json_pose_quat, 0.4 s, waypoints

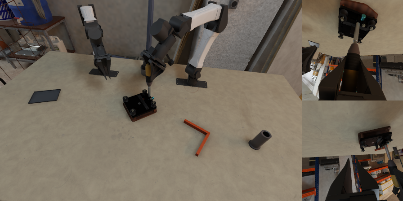R 263 -166 132, 63 45 -63, -59 81 -1, 16. L 291 66 189, 50 -50 -71, 71 70 0, 34. Camera 841 160 618, -68 -11 -73, -17 99 1
{"right": {"position": [0.263, -0.166, 0.132], "rotation": [0.409, -0.283, 0.858, 0.129], "gripper": 0.016}, "left": {"position": [0.291, 0.066, 0.189], "rotation": [0.354, 0.356, 0.852, -0.148], "gripper": 0.034}}

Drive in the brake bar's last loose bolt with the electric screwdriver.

{"left": {"position": [0.291, 0.066, 0.188], "rotation": [0.355, 0.355, 0.852, -0.148], "gripper": 0.024}}
